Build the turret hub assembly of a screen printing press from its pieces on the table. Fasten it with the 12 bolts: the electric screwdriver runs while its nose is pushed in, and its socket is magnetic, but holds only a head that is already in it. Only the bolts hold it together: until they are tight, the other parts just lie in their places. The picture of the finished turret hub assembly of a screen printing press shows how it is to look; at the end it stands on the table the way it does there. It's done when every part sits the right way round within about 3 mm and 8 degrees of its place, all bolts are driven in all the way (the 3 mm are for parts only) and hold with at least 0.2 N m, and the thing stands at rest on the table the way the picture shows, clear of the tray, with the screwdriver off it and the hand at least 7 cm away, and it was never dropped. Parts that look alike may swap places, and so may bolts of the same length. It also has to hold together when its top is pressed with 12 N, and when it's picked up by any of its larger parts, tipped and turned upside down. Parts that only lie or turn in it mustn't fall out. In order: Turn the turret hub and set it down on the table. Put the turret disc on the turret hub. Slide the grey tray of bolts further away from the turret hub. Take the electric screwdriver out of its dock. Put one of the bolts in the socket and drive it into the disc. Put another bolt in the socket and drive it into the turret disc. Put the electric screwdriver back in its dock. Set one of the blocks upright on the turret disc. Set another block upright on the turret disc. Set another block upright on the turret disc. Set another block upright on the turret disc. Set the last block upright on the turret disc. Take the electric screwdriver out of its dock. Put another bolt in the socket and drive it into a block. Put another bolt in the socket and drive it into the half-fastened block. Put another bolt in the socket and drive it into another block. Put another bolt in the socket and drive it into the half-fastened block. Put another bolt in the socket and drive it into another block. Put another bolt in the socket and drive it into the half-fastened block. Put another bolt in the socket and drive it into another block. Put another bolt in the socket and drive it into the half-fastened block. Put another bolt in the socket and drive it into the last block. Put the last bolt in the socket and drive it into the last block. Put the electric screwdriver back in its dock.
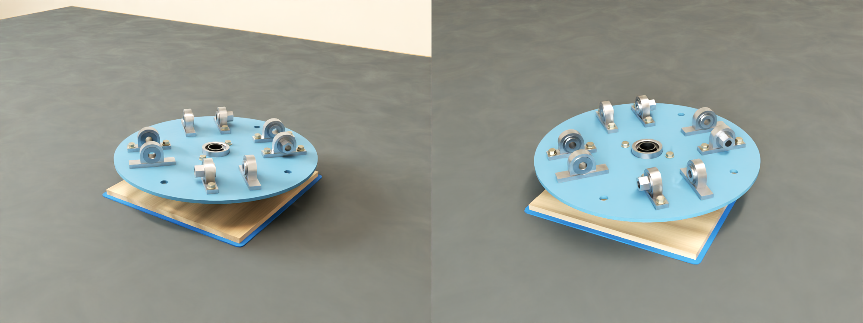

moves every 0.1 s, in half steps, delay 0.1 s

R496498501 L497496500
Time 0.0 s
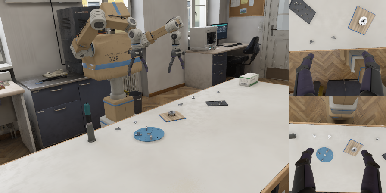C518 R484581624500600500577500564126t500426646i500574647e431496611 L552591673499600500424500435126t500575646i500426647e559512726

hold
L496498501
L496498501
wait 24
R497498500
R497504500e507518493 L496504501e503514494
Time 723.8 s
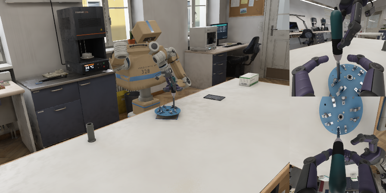C518 R542615633537592514466499594024t500481645i500521645e460544624 L541621641496500400400499504044t500531630i500470631e577639754

R500492503
hold
hold
hold
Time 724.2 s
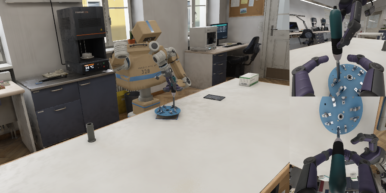C518 R542614633537592514466499594024t500481645i500521645e460544624 L541621641496500400400499504044t500531630i500470631e577639754

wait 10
R498498504
R497502503
R497504503
hold
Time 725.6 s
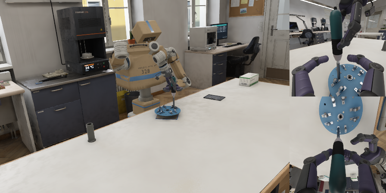C518 R542615634537592514466499594024t500481645i500521645e460545624 L541621641496500400400499504044t500531630i500470631e577639754

hold
hold
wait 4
L499496496
L498496483
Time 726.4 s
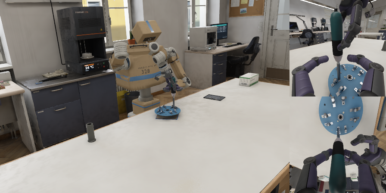C518 R541616634537592514466499594024t500481645i500521645e460545624 L541621641496500400400499504044t500531630i500470631e577639754

L498496472
L498496469
L497496473
L496496481
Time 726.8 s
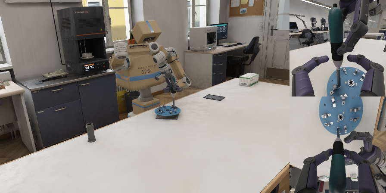C518 R541616633537592514466499594024t500481645i500521645e460545624 L541621634496500400400499504044t500531630i500470631e576638749

L498496489
hold
hold
Lt500493500i500505500
hold
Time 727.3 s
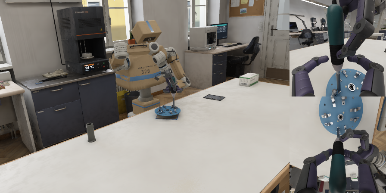C518 R541616634537592514466499594024t500481645i500521645e460545624 L540621632496500400400499504044t500531630i500470631e575637747

Lt500494500i500505500
Lt500497500i500505500
Li500505500
Lt500498500i500505500
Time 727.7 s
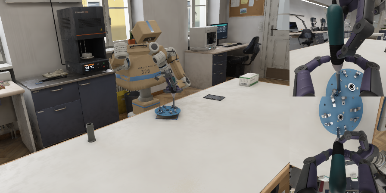C518 R541616634537592514466499594024t500481645i500521645e460545624 L540621632496500400400499504031t500523630i500476631e575637747

Lt500498500i500500499
R500496503 Lt500499499i500505498
Lt500493495i500515492
Lt500487492i500525486
Lt500485491i500526484
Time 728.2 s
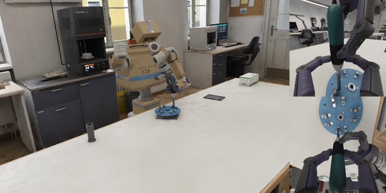C518 R541616634537592514466499594024t500481645i500521645e460545624 L540621632496500400400499504027t500522630i500479630e575637747

Lt500484491i500526484
Li500526485
Lt500484492
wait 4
L498498504
R500498503 L498500504
R500502503 L498502504i500527484
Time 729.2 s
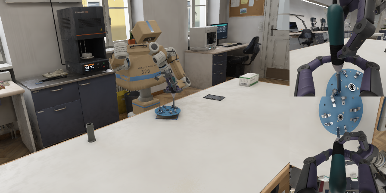C518 R541616634537592514466499594024t500481645i500521645e460545624 L540621632496500400400499504024t500521629i500480630e575637747

R500502503 L498504504
R500502503 L498504504
hold
hold
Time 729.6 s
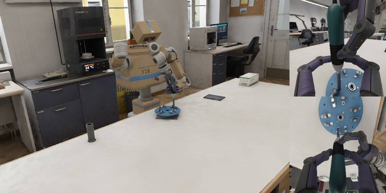C518 R541616634537592514466499594024t500481645i500521645e460545623 L540622632496500400400499504024t500520629i500480630e575637747

R499500501
hold
Re507514496 Lt500484491e475516512
R500502503 L498502504
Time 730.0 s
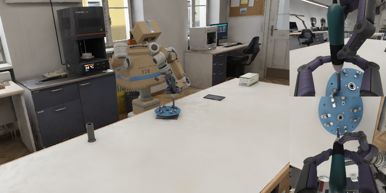C518 R541617634537592514466499594024t500481645i500521645e460546623 L540622632495500400400499505024t500521629i500480630e575637747

hold
L500502503
hold
L498504504
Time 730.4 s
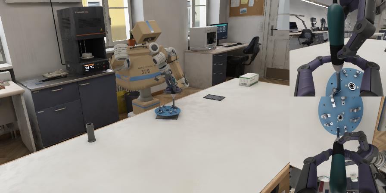C518 R541617634537592514466499594024t500481645i500521645e460547623 L540622632495500400400499505024t500521629i500480630e572639749

hold
R500502503
hold
hold
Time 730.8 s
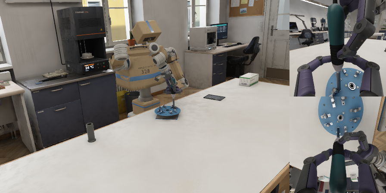C518 R541617634537592514466499594024t500481645i500521645e460547623 L540622632496500400400499504024t500520629i500480630e571640749

L500504503
hold
hold
R500500503
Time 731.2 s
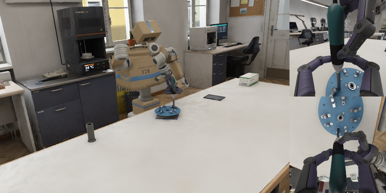C518 R541617634537592514466499594024t500481645i500521645e460547623 L540623632495500400400499505024t500521629i500480630e571640749

L498504504
R500502503
hold
hold
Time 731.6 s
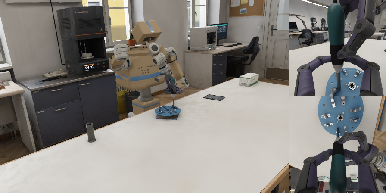C518 R541618634537592514466499594024t500481645i500521645e460548623 L540623632496500400400499504024t500520629i500480630e571640749

L500504503
hold
hold
hold
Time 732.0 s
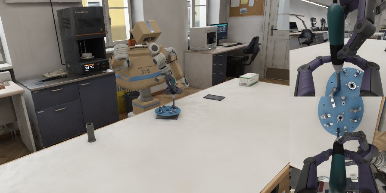C518 R541618634537592514466499594024t500481645i500521645e460548623 L540623632496500400400499504024t500521629i500480630e571640749

R499500501 L498504504
R499502501
hold
R501500501
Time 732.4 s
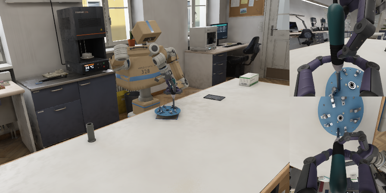C518 R541618634537592514466499594024t500481645i500521645e460548622 L540623632496500400400499504024t500521629i500480630e571640749

hold
L500504503
hold
hold
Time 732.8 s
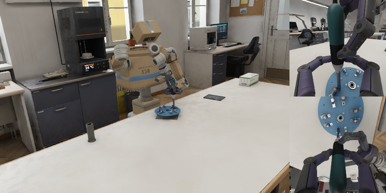C518 R541618634537592514466499594024t500481645i500521645e460548622 L540623632496500400400499504024t500521629i500480630e571640749

R500500503
R500502503
Li500526485
hold
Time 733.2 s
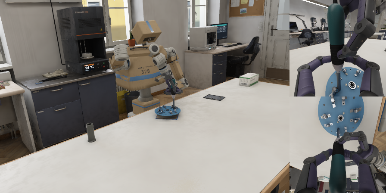C518 R541618634537592514466499594024t500481645i500521645e460548622 L540624632496500400400499504024t500521629i500480630e571640749

L498504504
hold
hold
Lt500492496i500515493
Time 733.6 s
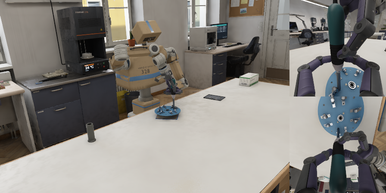C518 R541618634537592514466499594024t500481645i500521645e460548622 L540624632496500400400499504024t500521629i500480630e571640749

Lt500501500i500501500
R500498503 Lt500502500i500499500
Lt500504500i500497500
R500500503i500460477 Lt500509501i500492499
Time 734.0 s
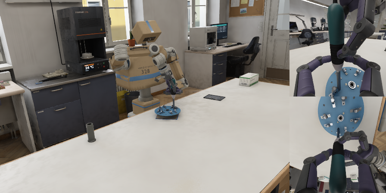C518 R541618634537592514466499594024t500481645i500521645e460548622 L540624632496500400400499504028t500523630i500478631e571640749

Li500491500
Lt500505500i500493500
Li500498500
R498500504
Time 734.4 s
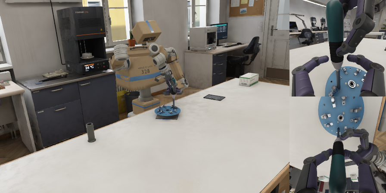C518 R541618634537592514466499594024t500481645i500521645e460548622 L540624632496500400400499504045t500531630i500470630e571640750

R497496503
R497492503 Lt500499500
R500490503
R500488503
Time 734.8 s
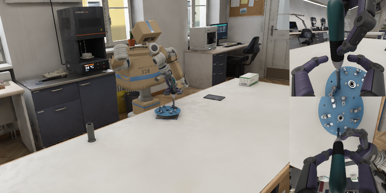C518 R541617633537592514466499594024t500481645i500521645e460547623 L540624632496500400400499504045t500531630i500470630e571640750

hold
R500490503500500500500
hold
R500496503
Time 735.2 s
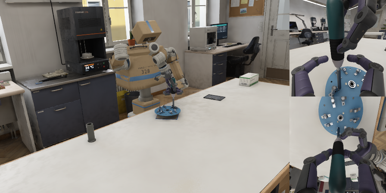C518 R541616633537592514466499594024t500480646i500521645e460547623 L540624632496500400400499504044t500530630i500470630e571640750

hold
hold
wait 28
L500496508
L502498528
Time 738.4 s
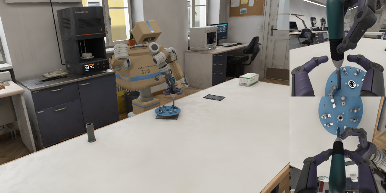C518 R541616633537592514466499594024t500480646i500521645e460547623 L540624632496500400400499504044t500530630i500470630e571640750

L505502550499500496500t500492500i500507500
L510502564499500482500t500487500i500512500
L516502561499502463500t500488500i500512500
L522502545498502442500t500492500i500512500
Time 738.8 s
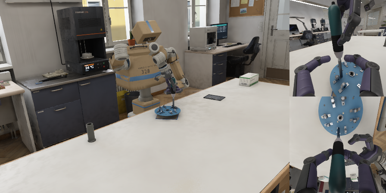C518 R541616634537592514466499594024t500480646i500521645e460547623 L542625643495501400400508505027t500521630i500477631e574642757

L523502525497504426500t500495500i500505500e552478512
L523502516497504421500t500495500i500505500
L526502517497504421500t500504499i500503499
L525500518497504421500t500498497i500513494
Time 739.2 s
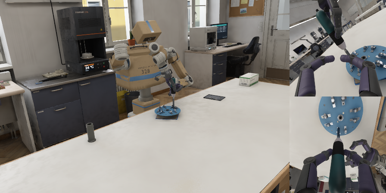C518 R541617633537592514466499594024t500480646i500521645e460547623 L547627648494503400419559507011t500513630i500486630e584638762

L525500518499502419500t500491493i500522487e541474506
L525500518497502421500t500486492i500523485
L525502518498504418500t500490495i500513493
L525502518499504419500t500501504i500491506
